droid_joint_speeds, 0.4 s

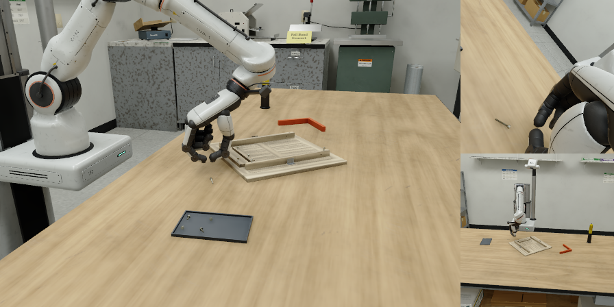R joints -8 31 93 -51 113 125, 521 -6 796, -3 -2 -100, -86 -51 4, 0, tips 25 53 155, 26 80 157, 9 62 105, -14 57 94, -30 56 85. Torso joints 380. Base. Camera 858 -901 1167, -28 90 -34, 96 29 -1

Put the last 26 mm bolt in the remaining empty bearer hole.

[0.13, 0.13, -0.09, -0.02, -0.13, -0.04, 1.00, 0.000, 0.000, 0.000, 0.000, 0.000, 0.000, 0.000, 0.000, 0.000, 0.000, 0.000, 0.000, 0.000, 0.000, 0.000, 0.000, 0.000, 0.000, 0.000]
